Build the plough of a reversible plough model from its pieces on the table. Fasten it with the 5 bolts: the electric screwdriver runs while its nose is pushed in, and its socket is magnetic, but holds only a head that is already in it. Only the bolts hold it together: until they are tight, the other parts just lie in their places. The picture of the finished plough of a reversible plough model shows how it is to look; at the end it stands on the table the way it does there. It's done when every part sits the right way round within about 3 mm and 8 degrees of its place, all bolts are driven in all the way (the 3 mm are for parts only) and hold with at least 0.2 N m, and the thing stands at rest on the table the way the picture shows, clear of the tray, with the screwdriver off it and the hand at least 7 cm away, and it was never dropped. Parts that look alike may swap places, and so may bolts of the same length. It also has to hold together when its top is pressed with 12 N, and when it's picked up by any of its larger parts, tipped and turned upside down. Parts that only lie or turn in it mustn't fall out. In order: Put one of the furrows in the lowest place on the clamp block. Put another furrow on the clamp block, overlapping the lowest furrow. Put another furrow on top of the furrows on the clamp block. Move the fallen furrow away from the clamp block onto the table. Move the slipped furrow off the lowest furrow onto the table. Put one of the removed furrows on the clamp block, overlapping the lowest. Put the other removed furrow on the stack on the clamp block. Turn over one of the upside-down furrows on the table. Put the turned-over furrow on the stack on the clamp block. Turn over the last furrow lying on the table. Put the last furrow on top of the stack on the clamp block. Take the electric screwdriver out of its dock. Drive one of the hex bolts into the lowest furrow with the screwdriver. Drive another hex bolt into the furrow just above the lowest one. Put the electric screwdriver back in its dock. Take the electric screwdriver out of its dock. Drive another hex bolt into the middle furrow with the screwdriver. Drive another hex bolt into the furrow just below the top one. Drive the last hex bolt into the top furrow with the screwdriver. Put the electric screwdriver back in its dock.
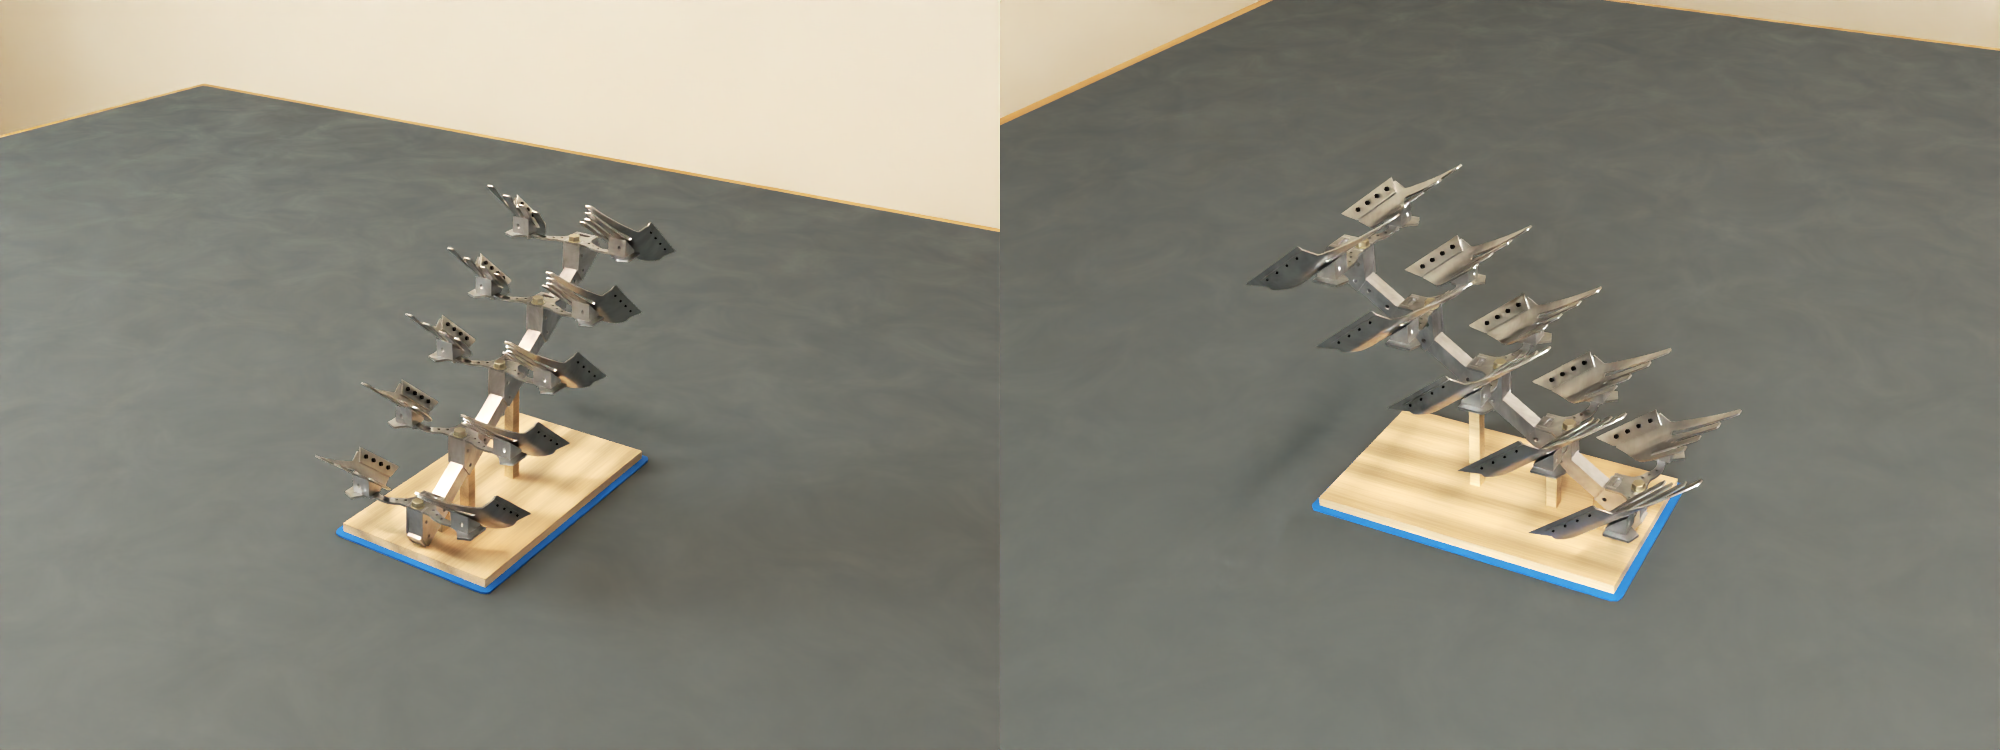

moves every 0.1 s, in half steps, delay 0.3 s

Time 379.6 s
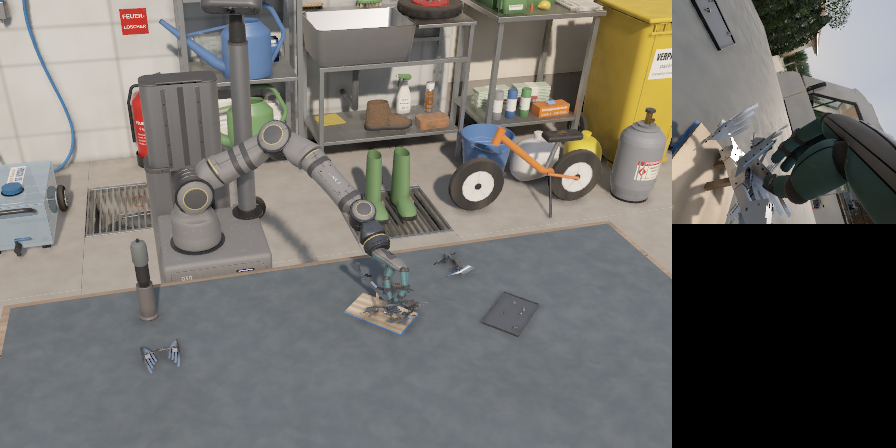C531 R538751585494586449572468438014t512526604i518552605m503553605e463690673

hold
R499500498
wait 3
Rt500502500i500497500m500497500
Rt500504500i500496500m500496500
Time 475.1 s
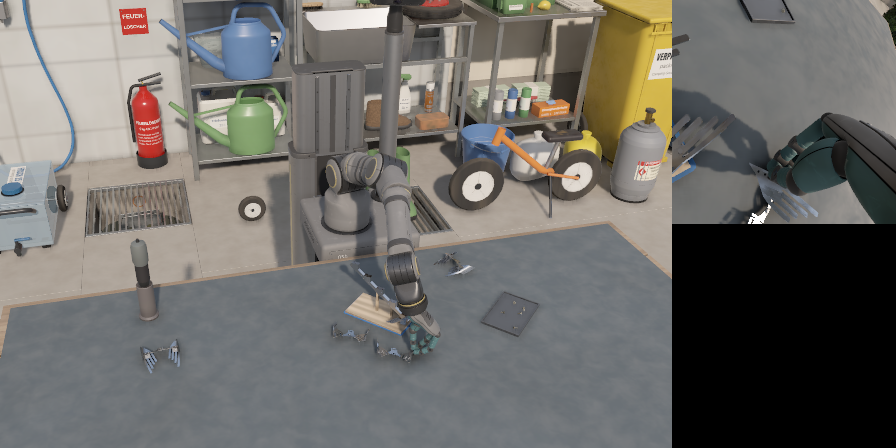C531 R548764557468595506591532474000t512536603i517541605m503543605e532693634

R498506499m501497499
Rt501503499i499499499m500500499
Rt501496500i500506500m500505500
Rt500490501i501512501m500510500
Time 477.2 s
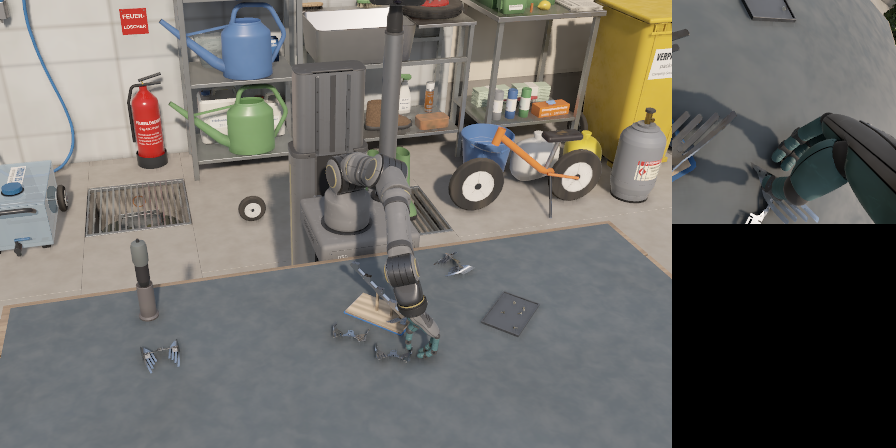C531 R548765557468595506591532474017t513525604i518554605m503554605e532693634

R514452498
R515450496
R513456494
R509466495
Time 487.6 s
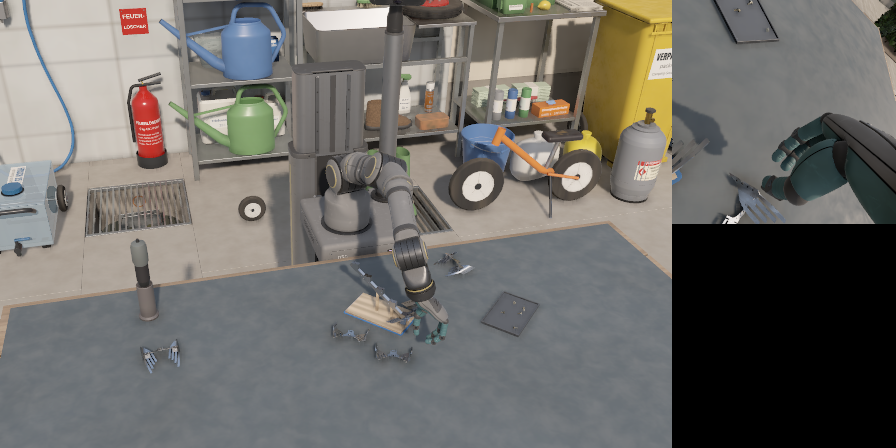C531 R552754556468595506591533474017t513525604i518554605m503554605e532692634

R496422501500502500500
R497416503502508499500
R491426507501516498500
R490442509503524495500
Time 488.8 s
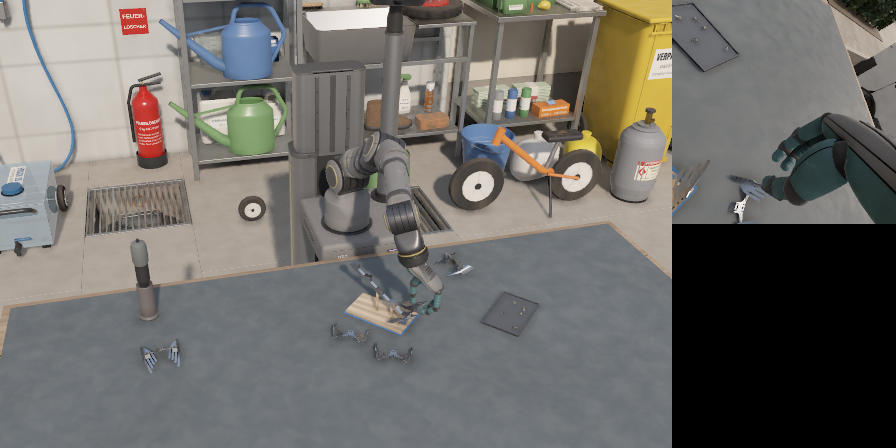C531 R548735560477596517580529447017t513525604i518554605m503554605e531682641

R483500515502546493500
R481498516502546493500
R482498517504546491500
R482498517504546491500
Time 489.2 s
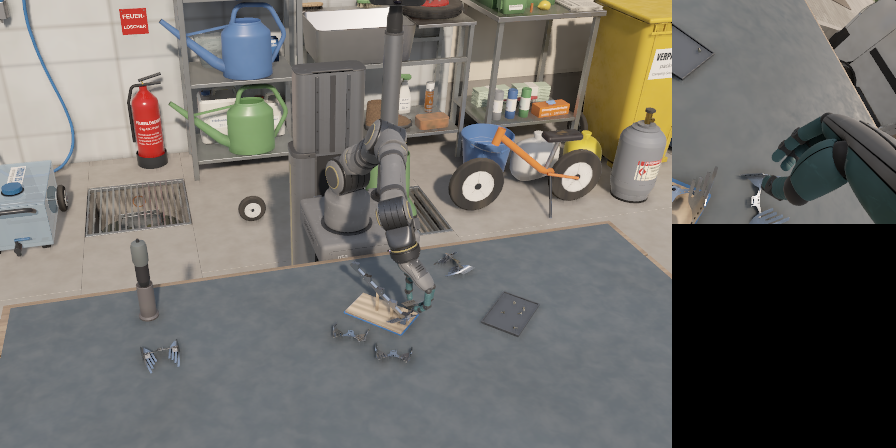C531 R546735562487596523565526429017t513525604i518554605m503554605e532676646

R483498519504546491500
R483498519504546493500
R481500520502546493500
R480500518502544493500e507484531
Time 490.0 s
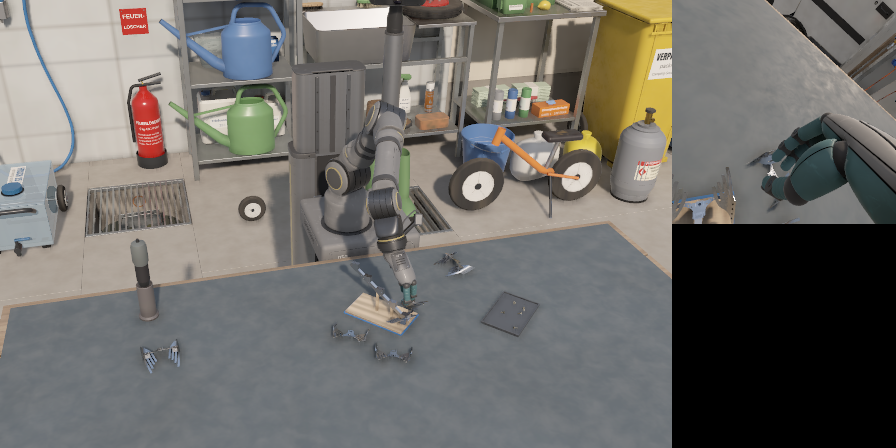C531 R541735568509596527525524406017t513525604i518554605m503554605e532668656

R480500518502546493500
R480500518502546493500
R482504517502544493500
R484510517504542493500
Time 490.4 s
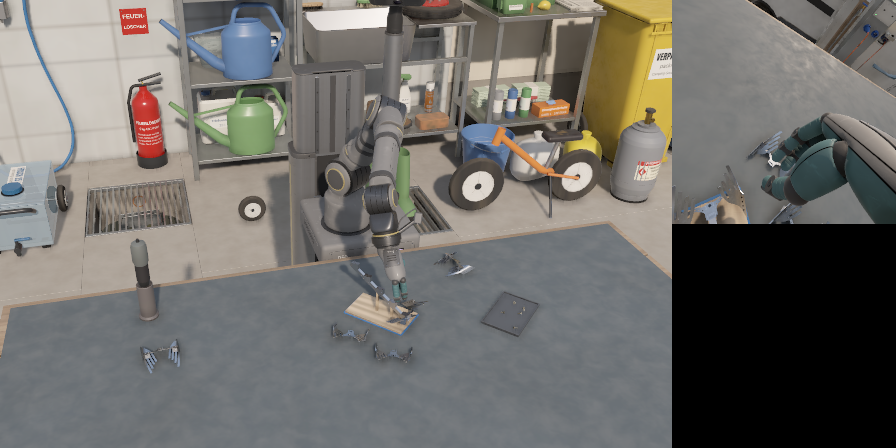C531 R539735571520595525502525403017t513525604i518554605m503554605e533666661

R486524516502536493500
R489538513503528495500
R492552508501518498500
R496560507501510498500
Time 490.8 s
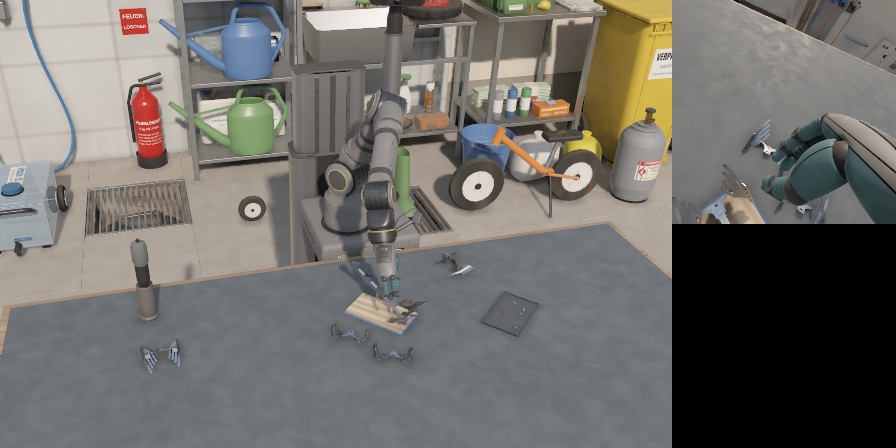C531 R536736573529593520480527406017t513525604i518554605m503554605e533664665

R497556503e515510487
R496544501500502500500
R498528499
hold
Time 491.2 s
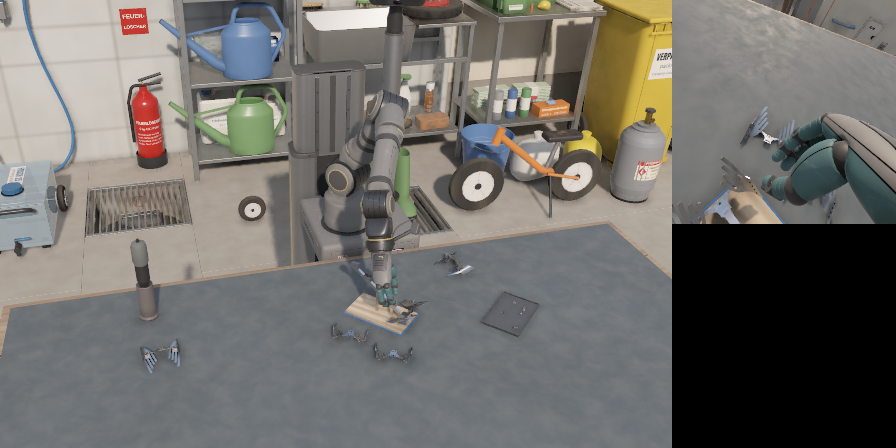C531 R536744575533593518471528409017t513525604i518554605m503554605e534665666

hold
hold
hold
hold
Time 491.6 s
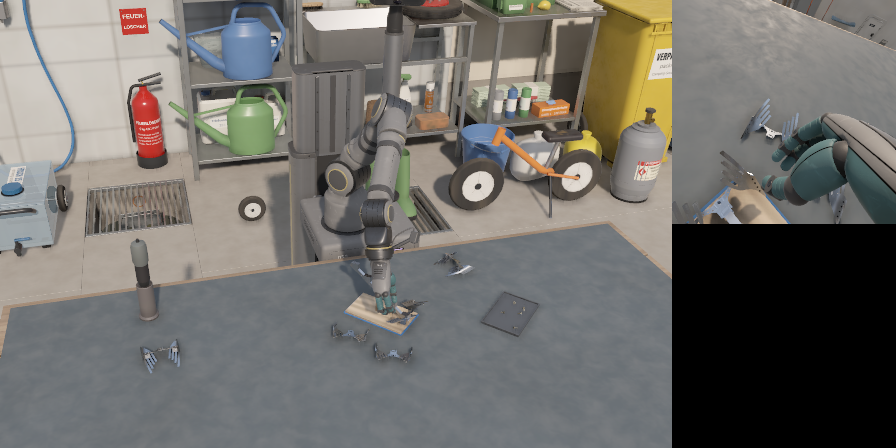C531 R535748575533593518470528409017t513525604i518554605m503554605e536666664

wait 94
R498498501
R498490501
R496482501500502500500
R494472500500506500500
R487470499502510499500
R479472500504518501500
R471480500507526502500
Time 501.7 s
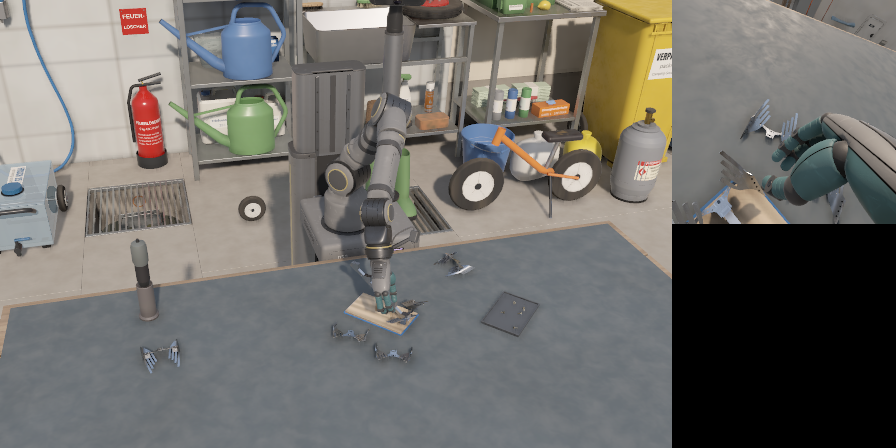C531 R535747575533593518470528409017t513525604i518554605m503554605e536666664

R463494500509534504500
R459506501509540504500
R455514502510542506500
R453516503510544506500
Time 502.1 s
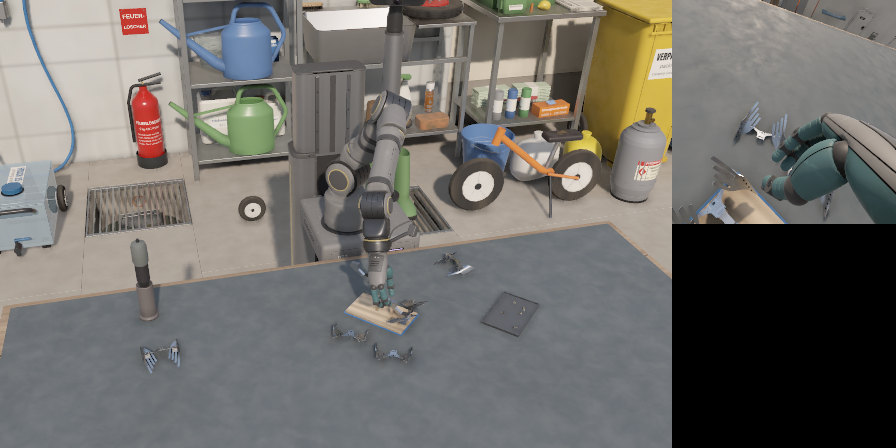C531 R533743575534592516462530412017t513525604i518554605m503554605e536665666

R451516503510546506500
R451516501510546506500
R449516502510546506500
R450518499510544506500
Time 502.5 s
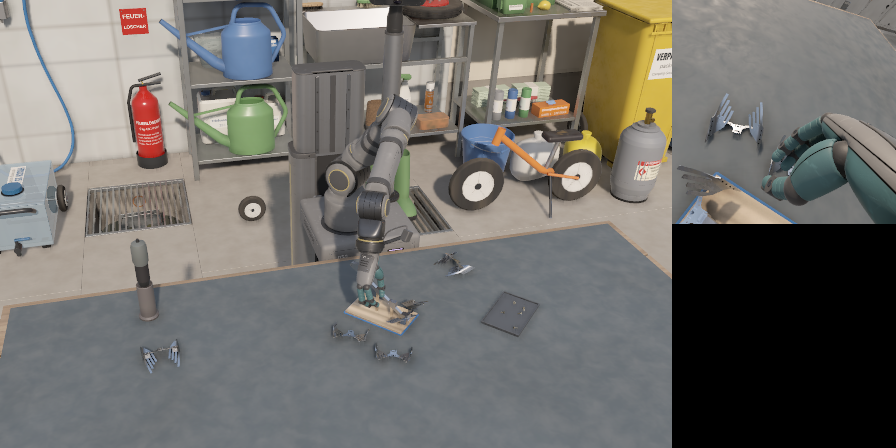C531 R526744575536592513443533424017t513525604i518554605m503554605e540668664

R451518501510546506500
R451518501510544506500
R451518501509546504500
R451518501509546504500
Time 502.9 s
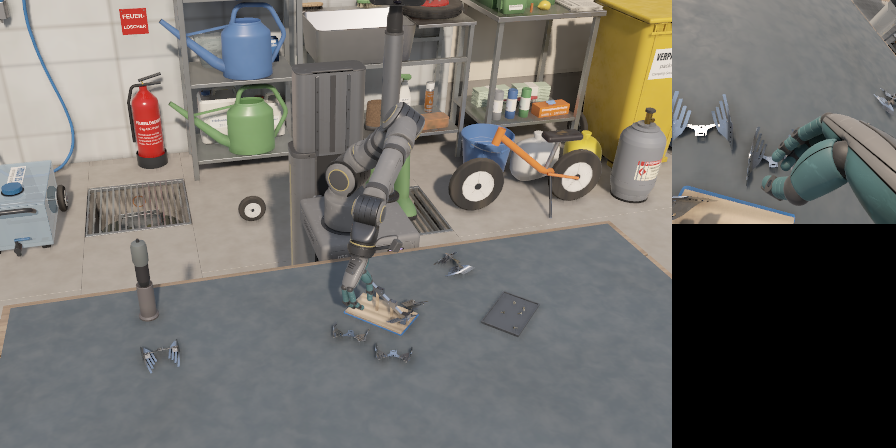C531 R518747576536593509426535443017t513525604i518554605m503554605e544672661

R453518503511546503500e511540464
R453516503512544505500
R453516503512544505500
R453516503510544506500
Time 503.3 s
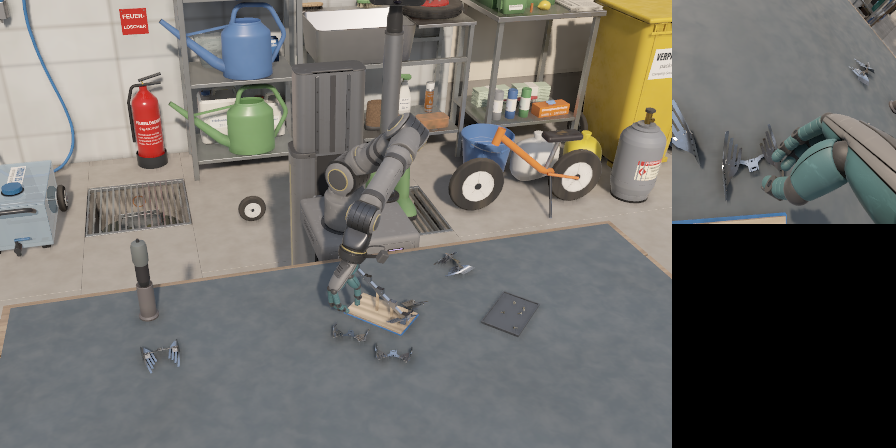C531 R510750576536593505413535465017t513525604i518554605m503554605e546677656

R457516502507540504500
R463514500507534504500
R471508500505524503500
R480506501504516501500
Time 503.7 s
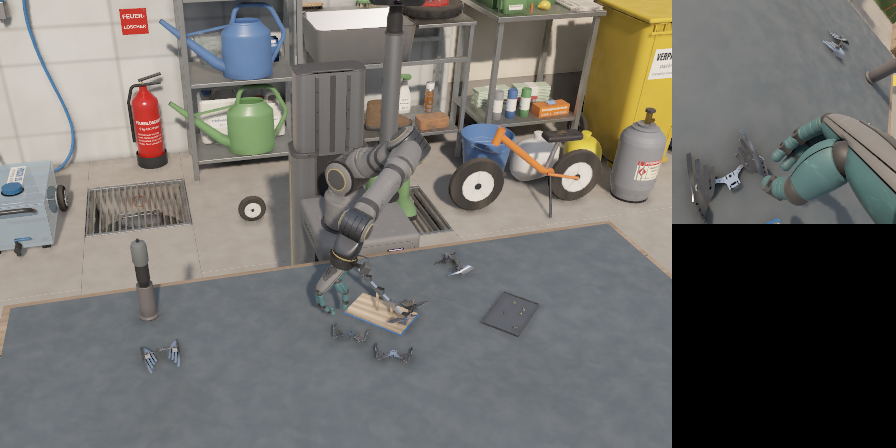C531 R503753576534594503407534489017t513525604i518554605m503554605e547683650

hold
hold
R498500499
hold
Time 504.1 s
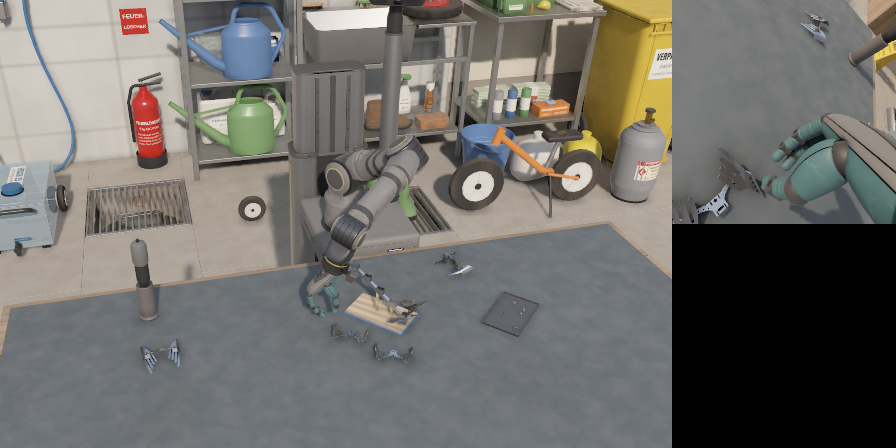C531 R498754576533594500406533505017t513525604i518554605m503554605e545687646

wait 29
R502502499
R504508499
R508518500
R511530501
R513536501
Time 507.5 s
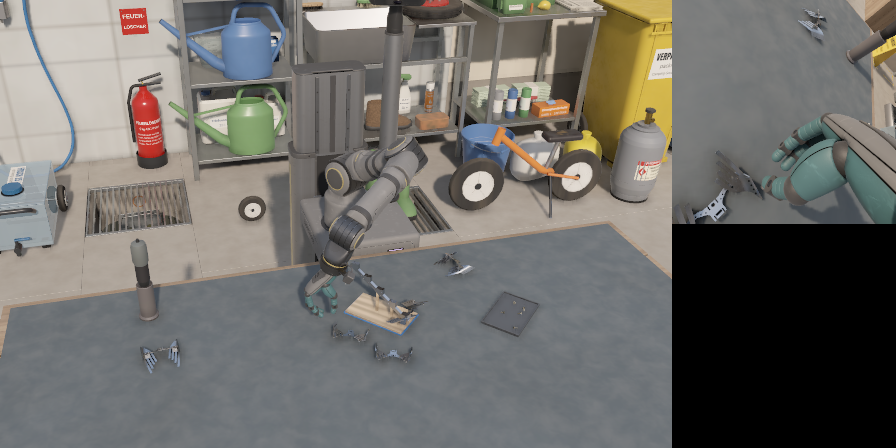C531 R497755577533594500406533507017t513525604i518554605m503554605e545687645

R513540501
R512538499
R510534499
R508526500
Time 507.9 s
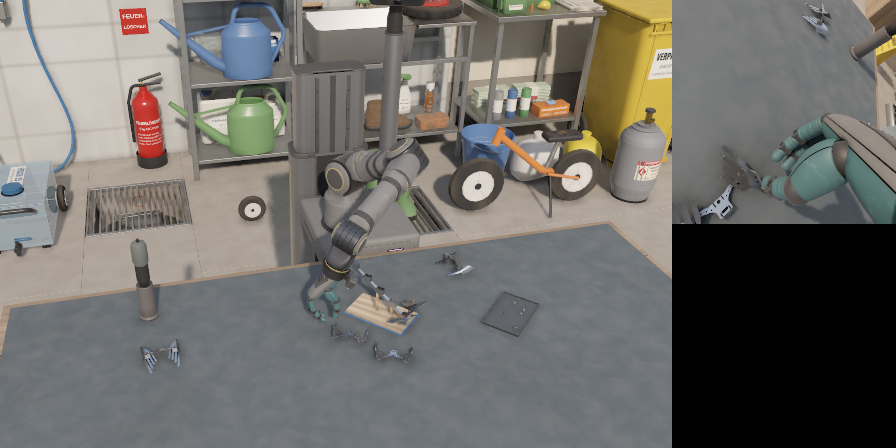C531 R499758577533594500406533507017t513525604i518554605m503554605e546688645

R504516501
R502510501
hold
R500502500
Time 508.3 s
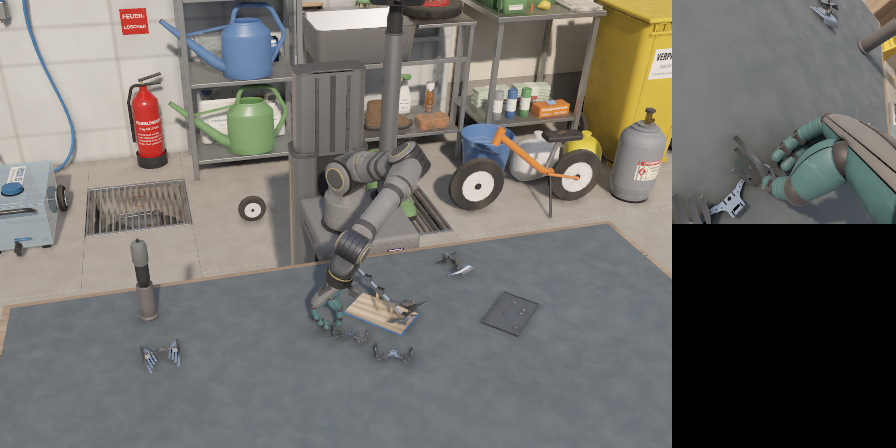C531 R501764576533594500406533507017t513525604i518554605m503554605e547691644

hold
hold
hold
hold
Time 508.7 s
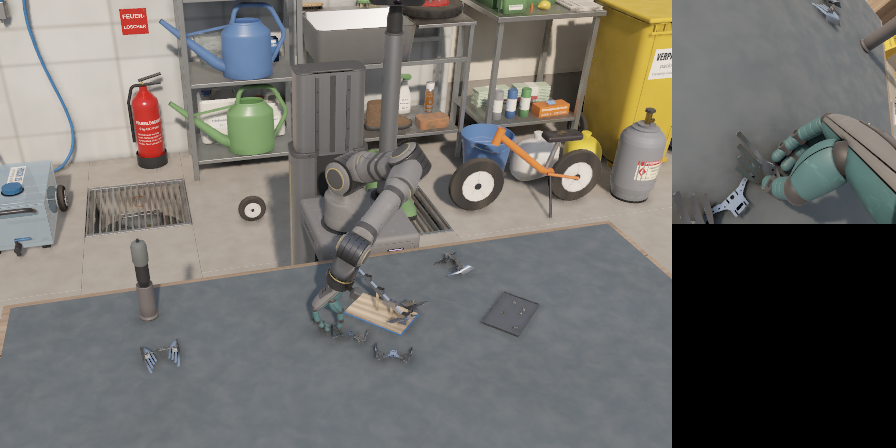C531 R501765577533594500406533507017t513525604i518554605m503554605e547691644

Ri500498500m500498500
Rt500504500i500495500m500495500
Ri500495500m500494500
Ri500494500m500494500
Rt500504501i500494500m500494500
Ri500494500m500494500
Rt500504500i500494500m500495500
Rt500507499
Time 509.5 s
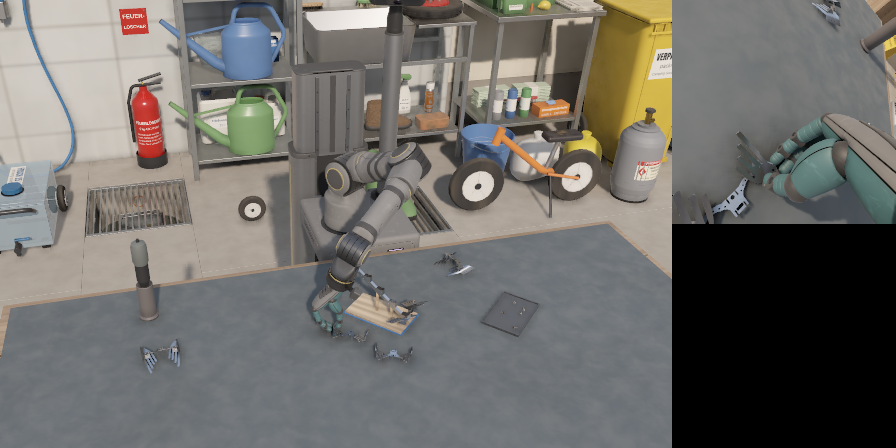C531 R501765577533594500406533507008t513528604i518549606m503549606e547691644

Rt500504499m501498499
Rt500508497i499496498m501497498
Rt501511496i499495498m501496498
Rm500497498
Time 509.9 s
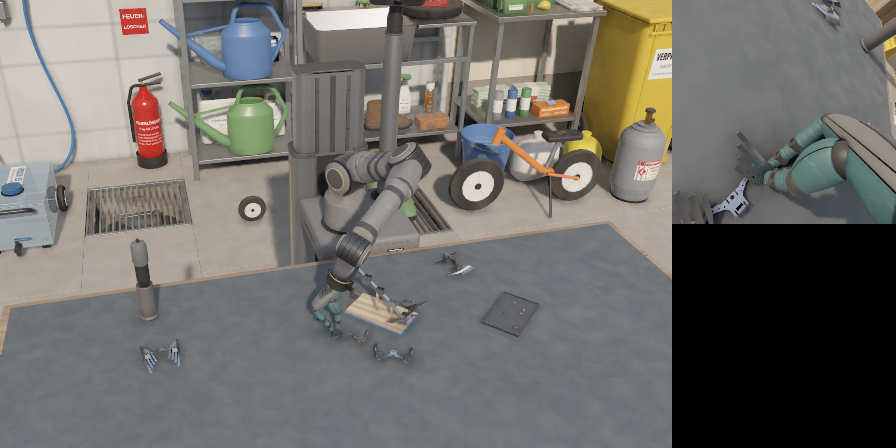C531 R501765577533594500406533507000t513531605i518543606m503543606e547691644

hold
hold
hold
hold
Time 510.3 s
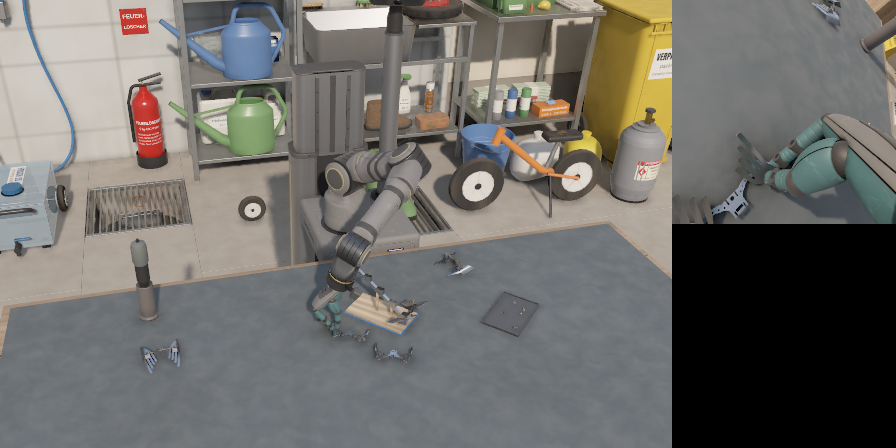C531 R501765577533594500406533507000t513531605i517541605m504542605e547691644

hold
Rm500498499
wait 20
Ri500497498
hold
hold
hold
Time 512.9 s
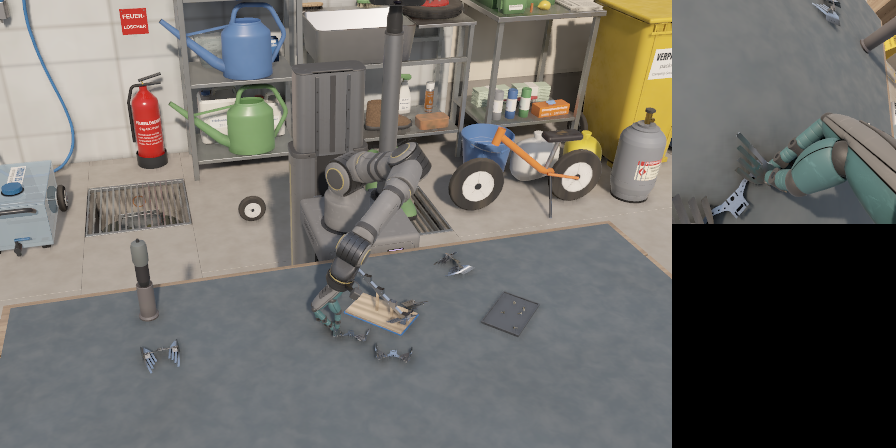C531 R501765577533594500406533507000t513531605i517541605m503542605e547691644

hold
hold
Rm500499499
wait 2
Rt501511496i500497499
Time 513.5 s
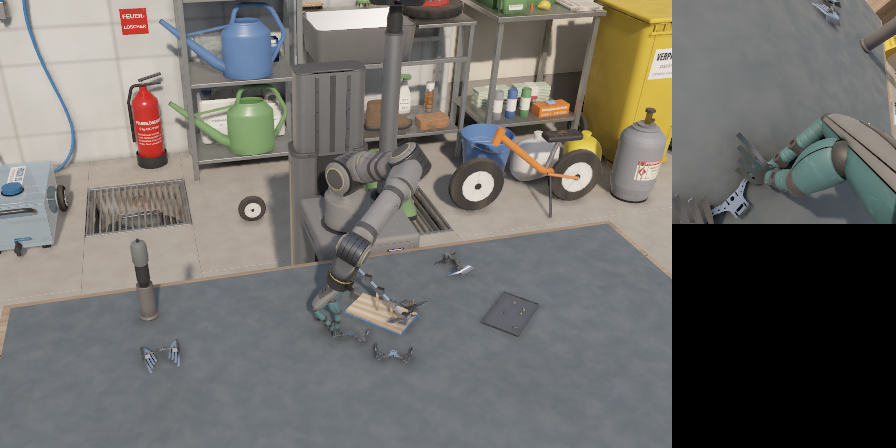C531 R501765577533594500406533507000t513531605i518541605m503542605e547691644

hold
hold
hold
hold
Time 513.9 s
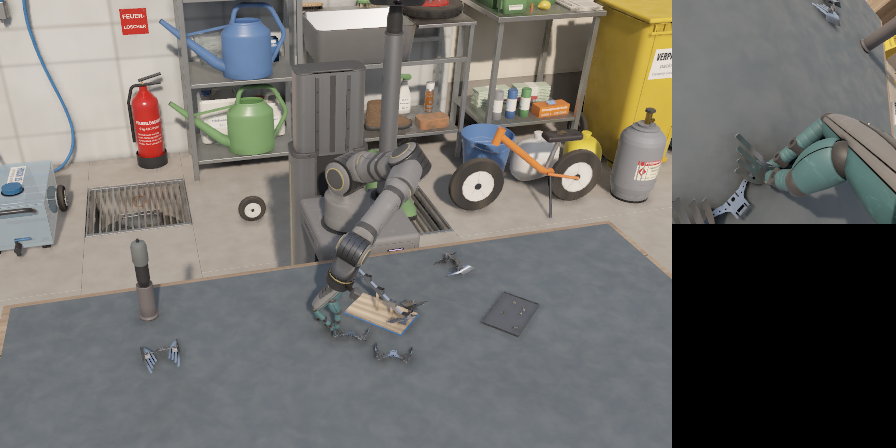C531 R501765577533594500406533507000t513531605i518542605m503543605e547691644

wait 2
R500496500
R499490498
R499480498
R499464498i499496498
R499446498
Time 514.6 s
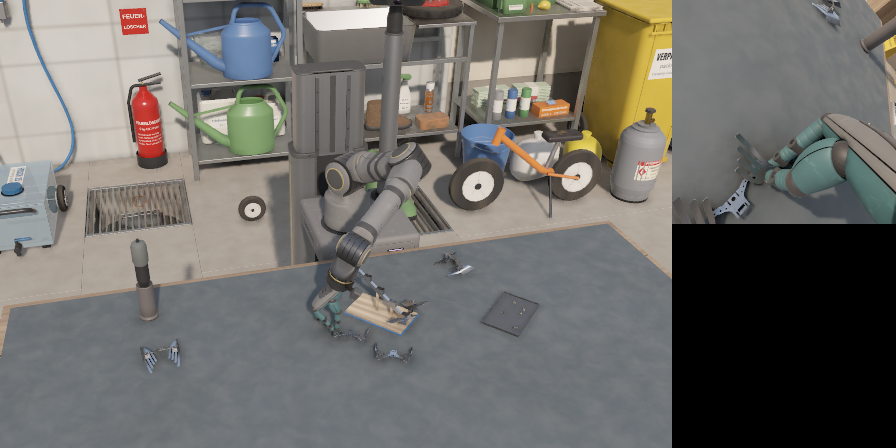C531 R501765577533594500406533507000t513532604i518542605m503543605e547691644

R499424498e497480513
R498406501t502511497
R498390501
R498380501m500498500
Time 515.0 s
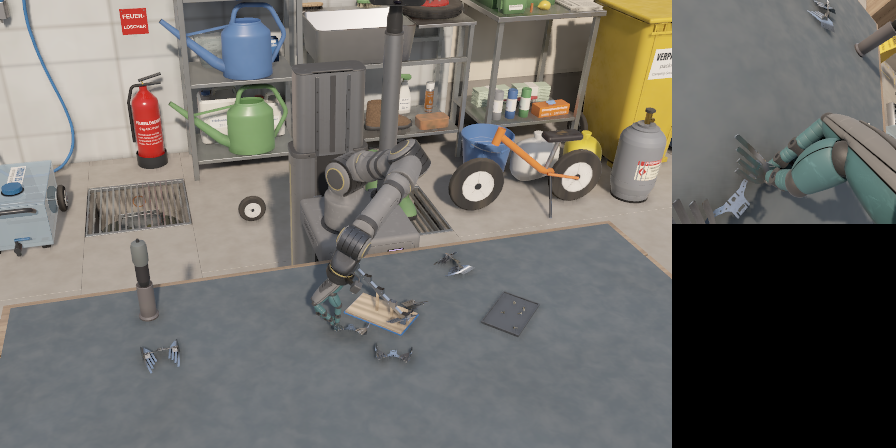C531 R501759576533594500406533507000t513531605i517542605m503543605e547689645

R498376501t502511496i500497499
R502382499500496500500
R506396500500492500500
R513418501498484501500
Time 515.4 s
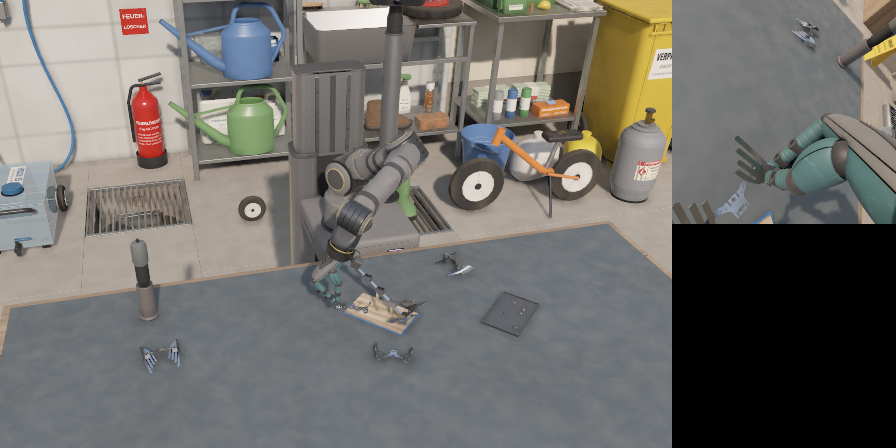C531 R501742576533594500406533507000t513531605i517542605m503544605e545684648

R519442503498476499500
R528466503497468497500
R533482505495462497500e509478533
R535492505495458497500
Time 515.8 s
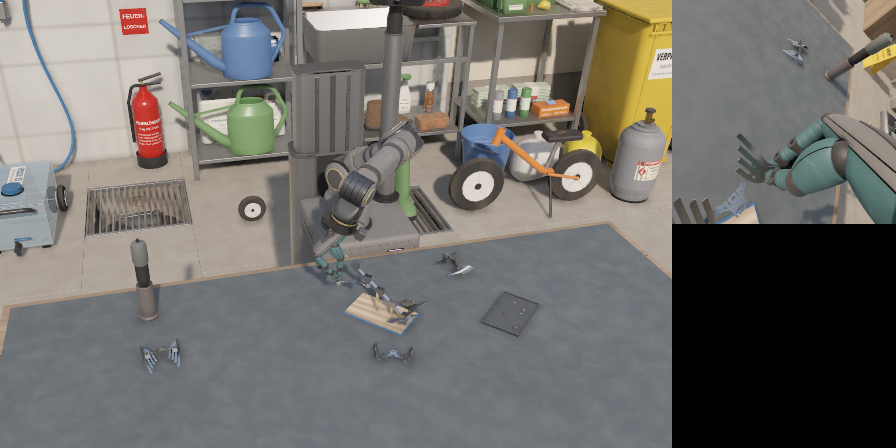C531 R502726576532595501405532502000t513532605i518542605m503544606e542679650

R537496506493456498500
R537500504493456498500
R535500505493456498500
R535500505495456497500m501497498
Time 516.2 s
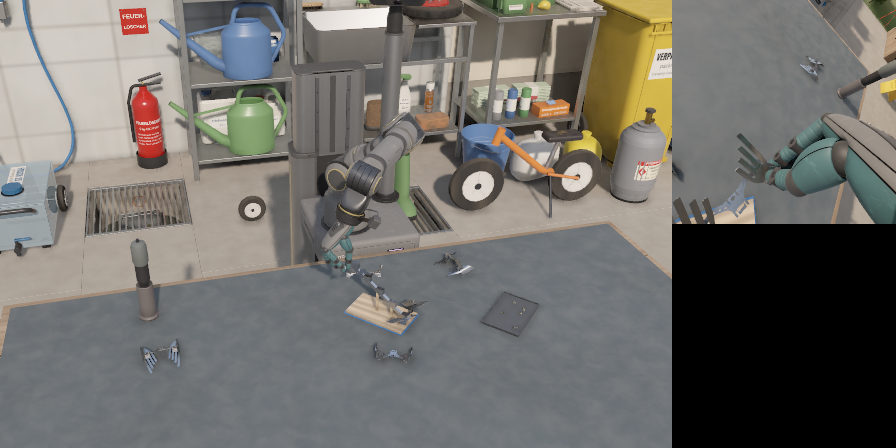C531 R507723577533594505408534482000t513532605i518542605m503544606e543676655

R535500507495454497500
R537500506495454497500
R537498506493456498500m500497499
R537498504493456498500
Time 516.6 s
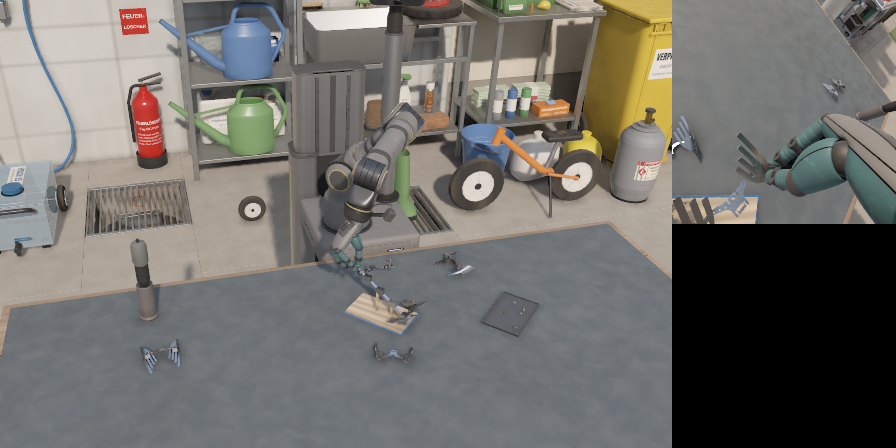C531 R513723578532594510415534459000t513532605i518542606m503543605e543672661

R536498502493456498500
R536498502495456497500
R536498502495456495500e483482521
R535498505495456495500
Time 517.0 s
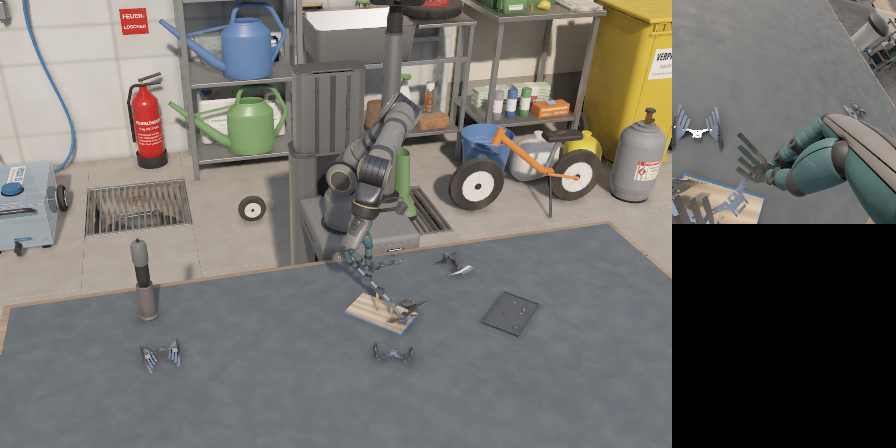C531 R519723579530594515428533438000t513532605i518542606m503543605e542668667

R535500505495456495500
R533508505495458497500
R530518504495464497500
R523534502496472499500
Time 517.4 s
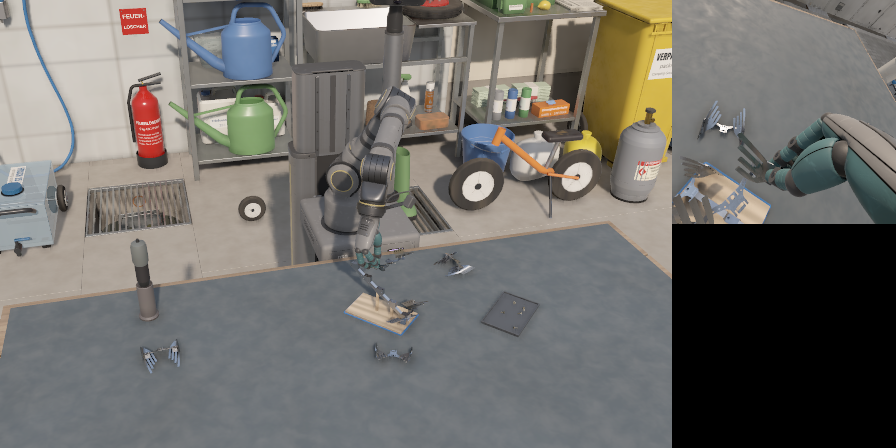C531 R525723580528594519446532422000t513532605i518542606m503543605e539665671

R515554502498480499500
R508570500498486499500
R502586501
R500590500
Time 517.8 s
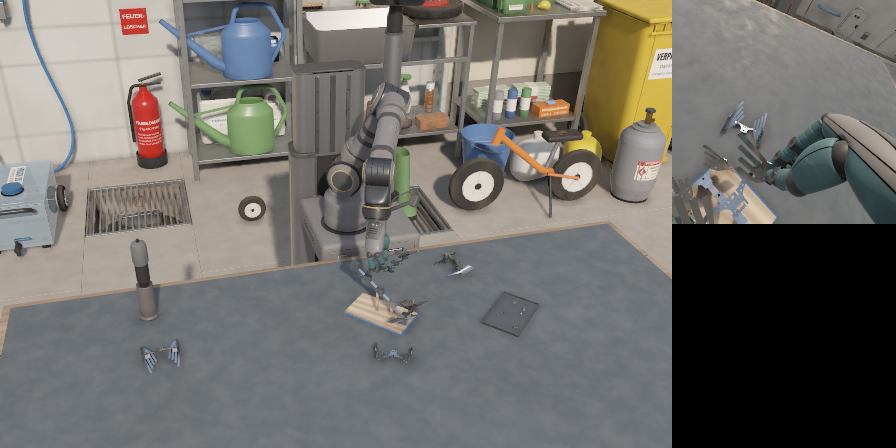C531 R530726581525594522463530412000t513532605i518542606m503543605e536662673

R499584502500500500500
R501568502
R501550502
R500532500
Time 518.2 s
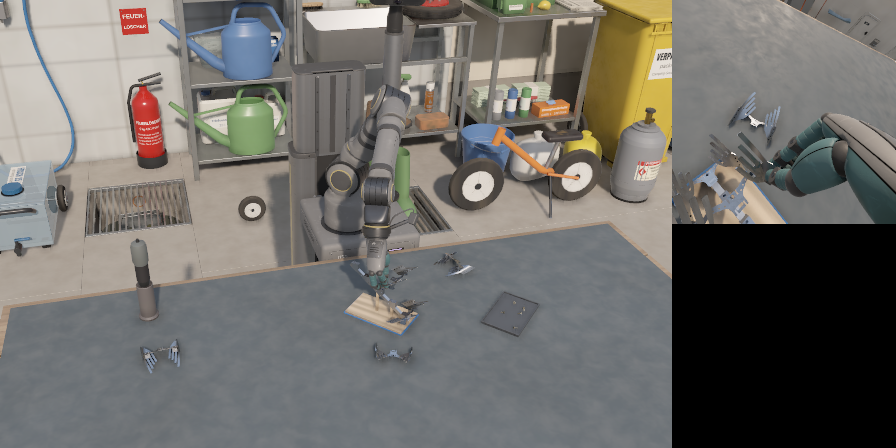C531 R530739581524594523467530410000t513532604i518542606m503543605e536663671

hold
hold
hold
hold
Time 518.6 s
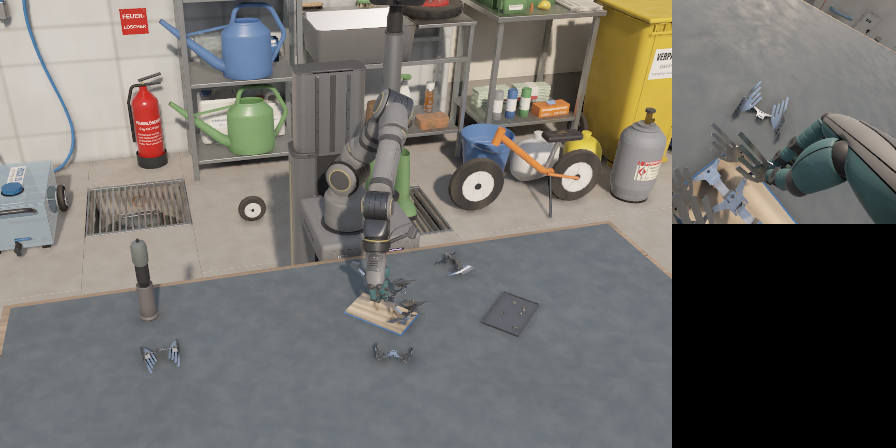C531 R531747581524594523467530411000t513532604i518542606m503543605e537665668

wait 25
Rt501510497
hold
hold
hold
hold
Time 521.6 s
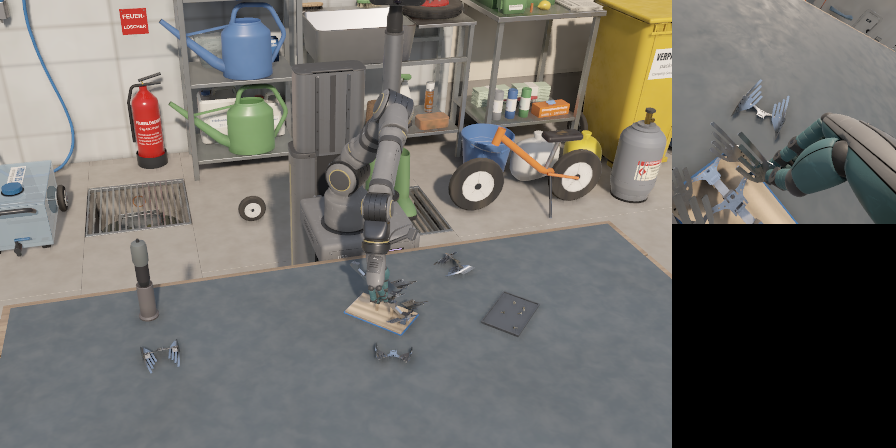C531 R530748581524594522467530411000t513532605i518542606m503543605e537665668

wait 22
R498504499503500503500
R499512498507500510500
R499522496511502518500
R499526496514502521500
R499524496514502519500
R499518496
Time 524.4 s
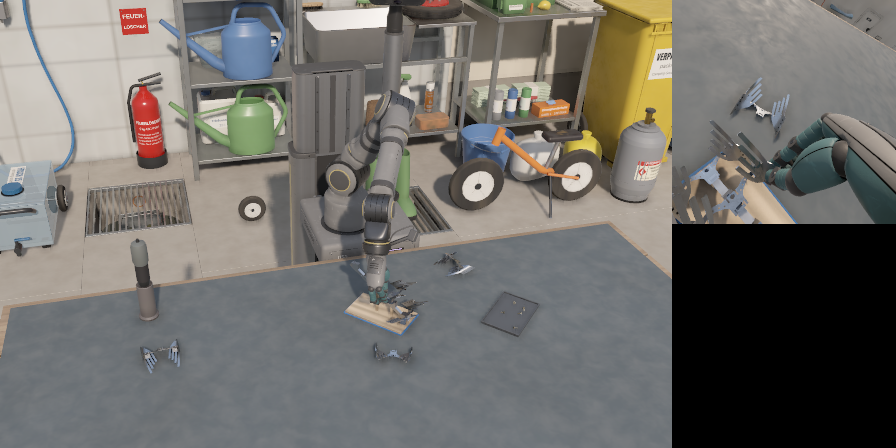C531 R530749581521595524466530411000t513532605i518542606m503543605e538666667

R499512498504500507500
hold
R501504502
hold
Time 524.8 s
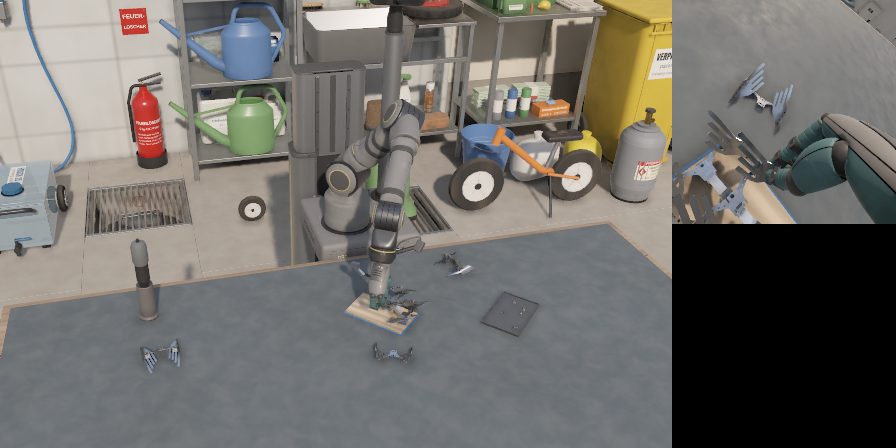C531 R530753581513594530462533414000t513532605i518542606m503543605e544670664

R501502502
R501500502499500498500
hold
R500500500
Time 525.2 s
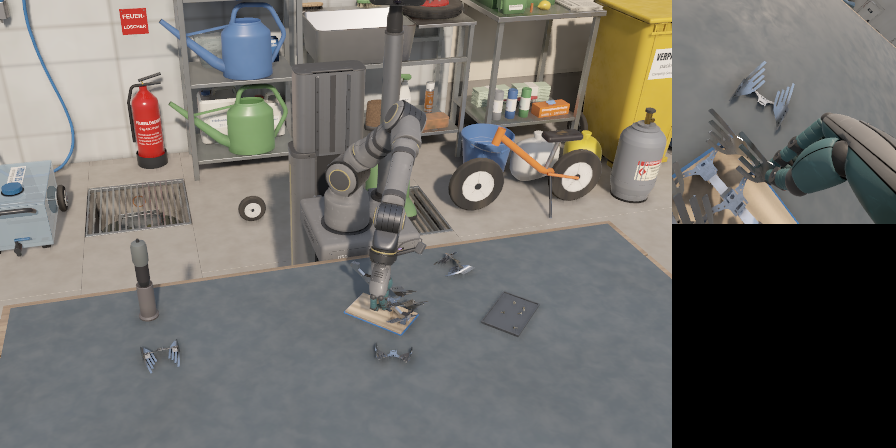C531 R530753581512595530462532414000t513532605i518542606m503543605e545671664

hold
R498500499
R498500499499500498500
R498502499
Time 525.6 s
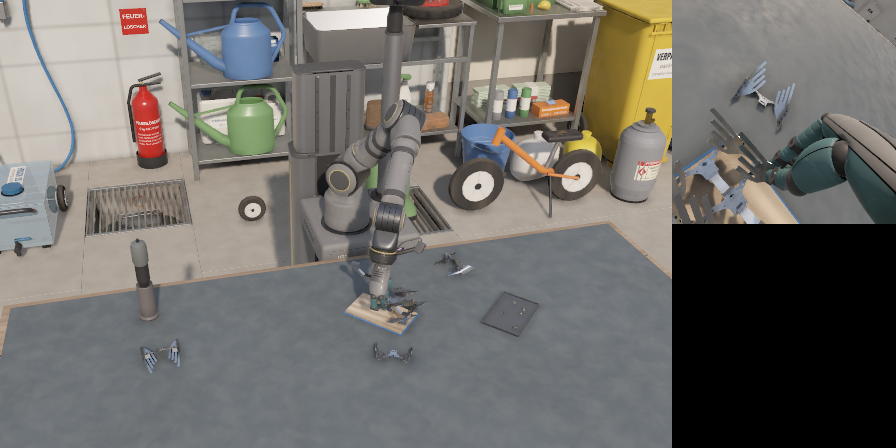C531 R530753581512595530462532413000t513532605i518542606m503543605e544671664

hold
hold
hold
hold
